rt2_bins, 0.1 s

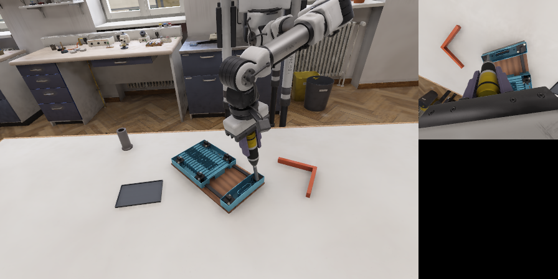R 770 -95 185, -10 17 -98, 59 -78 -19, 33. Base. Camera 1264 -155 573, -81 -9 -58, -5 100 -8

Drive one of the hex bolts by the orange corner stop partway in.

0 127 128 128 130 126 143 200 128 128 128
